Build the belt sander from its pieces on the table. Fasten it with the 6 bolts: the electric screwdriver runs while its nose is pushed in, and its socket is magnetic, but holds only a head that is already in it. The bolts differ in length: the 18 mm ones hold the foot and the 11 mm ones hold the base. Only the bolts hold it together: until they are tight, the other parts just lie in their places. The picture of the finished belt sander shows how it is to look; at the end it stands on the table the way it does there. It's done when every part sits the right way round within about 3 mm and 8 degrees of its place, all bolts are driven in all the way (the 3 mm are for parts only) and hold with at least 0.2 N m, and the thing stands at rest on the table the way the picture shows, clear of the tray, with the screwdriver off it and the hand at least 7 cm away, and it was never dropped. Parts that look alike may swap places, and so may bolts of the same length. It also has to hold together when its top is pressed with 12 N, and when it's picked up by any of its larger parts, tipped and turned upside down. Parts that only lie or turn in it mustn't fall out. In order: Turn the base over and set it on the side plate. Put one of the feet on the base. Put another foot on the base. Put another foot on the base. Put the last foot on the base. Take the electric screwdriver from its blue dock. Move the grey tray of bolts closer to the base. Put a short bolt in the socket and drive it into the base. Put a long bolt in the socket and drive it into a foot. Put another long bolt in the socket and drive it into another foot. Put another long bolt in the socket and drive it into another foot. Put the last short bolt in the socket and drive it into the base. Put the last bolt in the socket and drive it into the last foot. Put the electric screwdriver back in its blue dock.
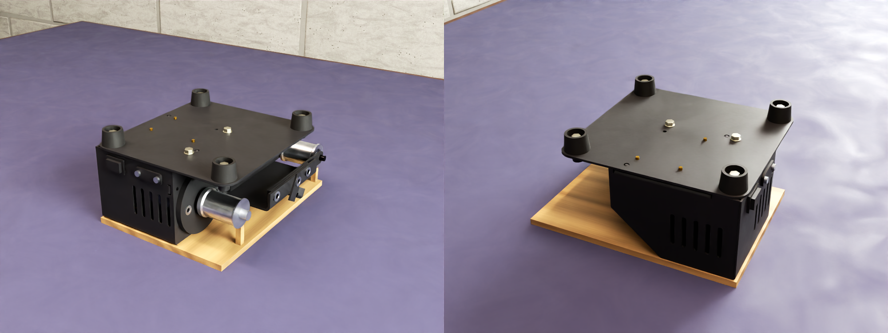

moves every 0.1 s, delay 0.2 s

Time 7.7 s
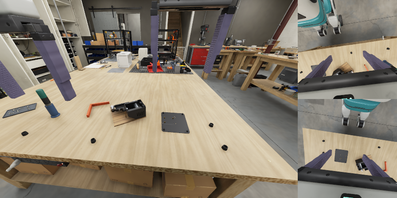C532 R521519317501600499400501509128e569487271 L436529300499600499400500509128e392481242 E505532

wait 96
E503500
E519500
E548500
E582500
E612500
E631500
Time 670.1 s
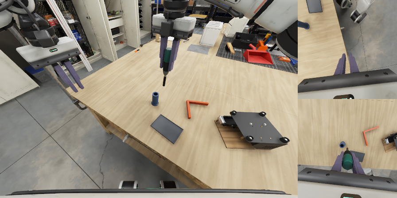C548 R517557347500600502580501440030e571510297 L426568325500600498440498420014e379525272 E500548

R481515512500506499500
R477522513500507499500
R481523510501505500500
R491519505501502500500
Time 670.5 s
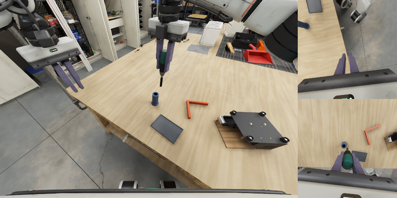C548 R511562351501600501576500435030e562513299 L426568325500600498440498420014e379525272 E500548

R499512501
hold
hold
R500499500
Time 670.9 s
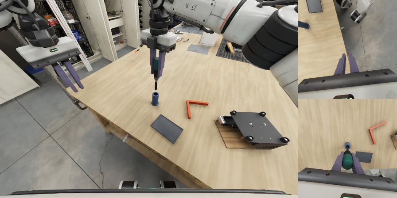C548 R508569352501600502574500432030e560515300 L426568325500600498440498420014e379525272 E500548

hold
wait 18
R500501500
R500504499
R501509499
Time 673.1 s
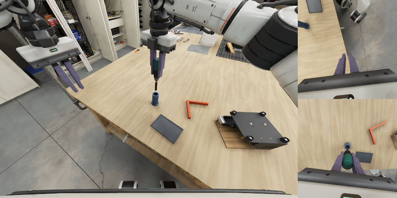C548 R508570353501600502574500432030e560516300 L426568325500600498440498420014e379525272 E500548

R501514499
R501519499
R500523500
R500527500
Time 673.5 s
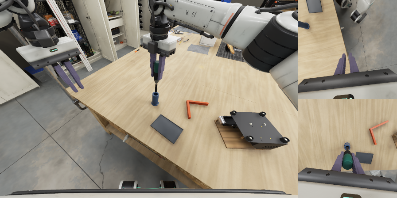C548 R508575352501600502574500432030e562518301 L426568325500600498440498420014e379525272 E500548

R500529500
R500527499
R500521499
R500513500
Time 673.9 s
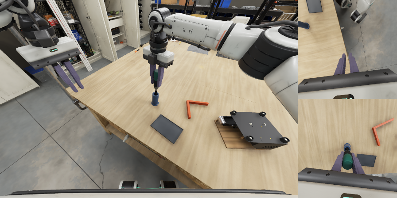C548 R508587352501600502574500432030e564525302 L426568325500600498440498420014e379525272 E500548

R500506500
hold
hold
hold
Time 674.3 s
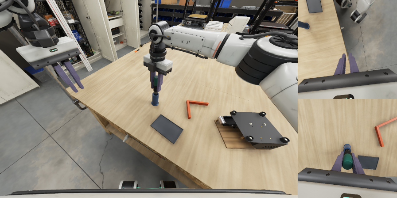C548 R508592352501600502574500432030e564527302 L426568325500600498440498420014e379525272 E500548

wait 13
R500501500
R499502501
R499503501
R499504501
R500505500
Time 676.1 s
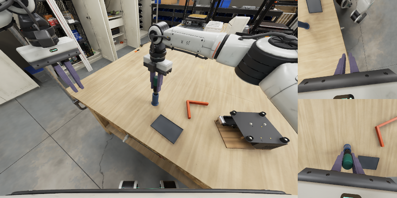C548 R508593352501600502574500432030e564527302 L426568325500600498440498420014e379525272 E500548

R500505500
R501505500
R501504500
R500503500
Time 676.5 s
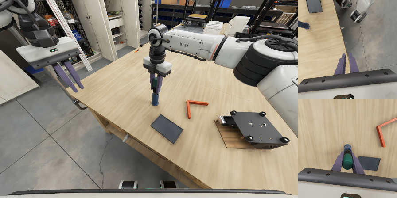C548 R508595353501600502574500432030e564528302 L426568325500600498440498420014e379525272 E500548

R499502500
R499501500
hold
hold
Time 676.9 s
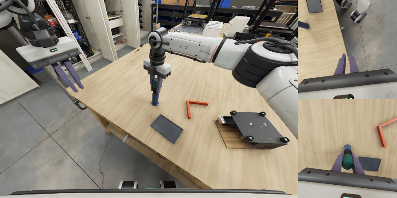C548 R508597353502600502574500432030e564529302 L426568325500600498440498420014e379525272 E500548

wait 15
R499501500500500501524
hold
hold
hold
R501500500
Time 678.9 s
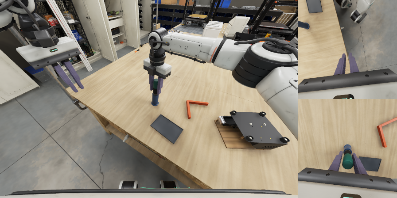C548 R507597352501600502574501432054e564529302 L426568325500600498440498420014e379525272 E500548

R501493501
R501483501
R500471501
R501463501
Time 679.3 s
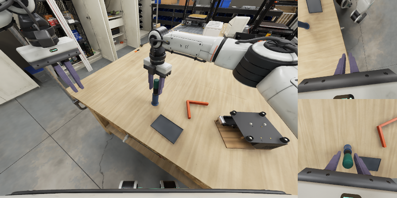C548 R508594353501600502574501432054e564527302 L426568325500600498440498420014e379525272 E500548

R501458501
R500458500
R500465499
R500473499
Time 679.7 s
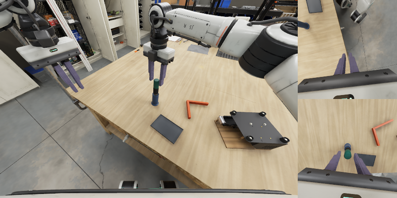C548 R508574353501600502574501432054e562519301 L426568325500600498440498420014e379525272 E500548

R500484499
hold
hold
hold
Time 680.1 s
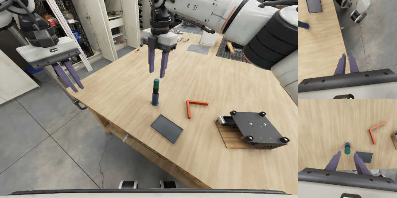C548 R508568353501600502574501432054e560515300 L426568325500600498440498420014e379525272 E500548

hold
hold
hold
hold
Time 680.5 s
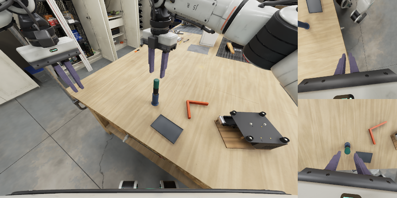C548 R508569353501600502574501432054e560515300 L426568325500600498440498420014e379525272 E500548

hold
hold
hold
hold
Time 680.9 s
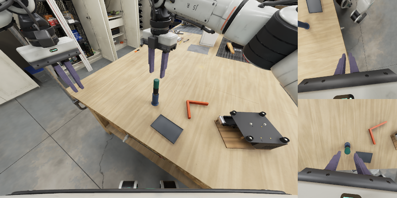C548 R508569353501600502574501432054e560515300 L426568325500600498440498420014e379525272 E500548

done
